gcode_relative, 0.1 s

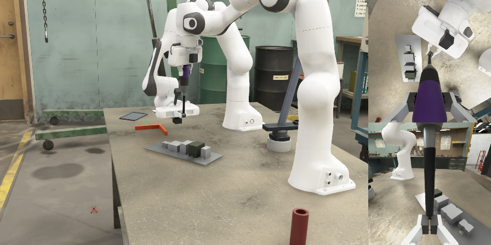R 389 -166 884, -17 98 0, 98 17 0, 2. L 384 -154 1078, 1 -1 -100, -75 -66 0, 37. Camera 793 1524 1346, -23 -93 -27, -97 23 1

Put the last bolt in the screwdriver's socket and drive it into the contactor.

T1 G91 G1 X0.0 Y0.0 Z0.0 A0.0 B0.0 C0.0 S9.3
T2 G91 G1 X0.0 Y0.0 Z0.0 A0.0 B0.0 C0.0 S0.0
